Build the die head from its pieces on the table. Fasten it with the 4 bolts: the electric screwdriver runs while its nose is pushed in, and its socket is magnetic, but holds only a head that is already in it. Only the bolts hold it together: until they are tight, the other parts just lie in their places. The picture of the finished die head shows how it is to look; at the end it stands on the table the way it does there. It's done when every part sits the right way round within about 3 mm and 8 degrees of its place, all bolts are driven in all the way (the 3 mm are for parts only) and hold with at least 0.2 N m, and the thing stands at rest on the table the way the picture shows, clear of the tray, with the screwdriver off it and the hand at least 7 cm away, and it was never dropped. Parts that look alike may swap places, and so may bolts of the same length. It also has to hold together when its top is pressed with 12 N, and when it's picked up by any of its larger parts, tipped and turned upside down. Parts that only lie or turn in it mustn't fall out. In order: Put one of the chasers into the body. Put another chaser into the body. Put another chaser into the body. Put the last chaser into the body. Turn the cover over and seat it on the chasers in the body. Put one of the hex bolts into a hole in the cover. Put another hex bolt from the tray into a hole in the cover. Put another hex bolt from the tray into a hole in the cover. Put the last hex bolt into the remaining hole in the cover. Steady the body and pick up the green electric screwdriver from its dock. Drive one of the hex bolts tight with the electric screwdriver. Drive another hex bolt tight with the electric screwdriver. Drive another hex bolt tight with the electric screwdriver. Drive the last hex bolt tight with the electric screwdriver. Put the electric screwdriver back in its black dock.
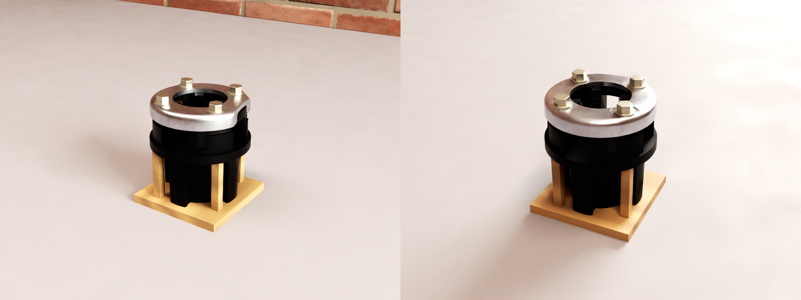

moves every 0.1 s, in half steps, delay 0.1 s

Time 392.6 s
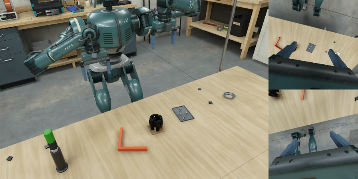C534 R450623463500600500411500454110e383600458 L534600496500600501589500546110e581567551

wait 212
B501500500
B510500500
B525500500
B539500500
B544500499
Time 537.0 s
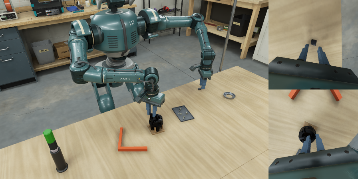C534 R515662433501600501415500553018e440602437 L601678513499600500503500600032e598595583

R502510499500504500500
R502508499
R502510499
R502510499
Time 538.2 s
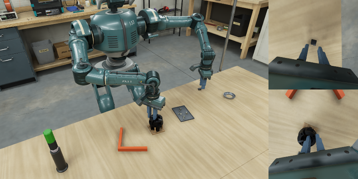C534 R515667433499600501416499555018e441604438 L601678513500600500503500600032e598595583

hold
R502510499499500498500
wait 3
R502508499
R502506499
R502506499500500500515
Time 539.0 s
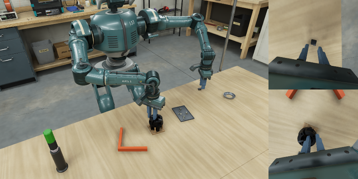C534 R515667433500600500416500555018e441604438 L601678513499600500503500600032e598595583

R502506499499500498506
hold
hold
R503498500
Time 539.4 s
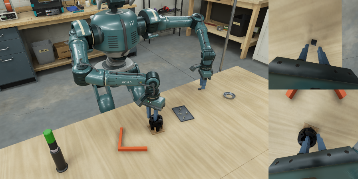C534 R515668432500600500416500555024e441605438 L601678513499600500503500600032e598595583

R506498498
hold
R506500498
hold
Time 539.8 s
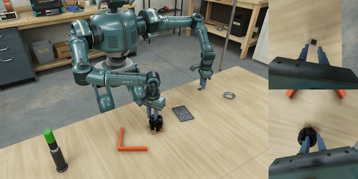C534 R516668432500600500416500555025e442605438 L601678513500600500503500600032e598595583

R505498496
R500492497
R499484498
R498476501
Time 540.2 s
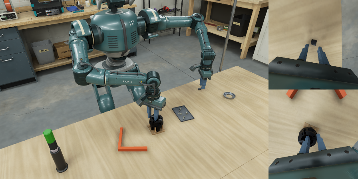C534 R516666432500600500416500555024e441604438 L601678513499600500503500600032e598595583

R498470501
R497466500
R499468498e499478496
R500476500
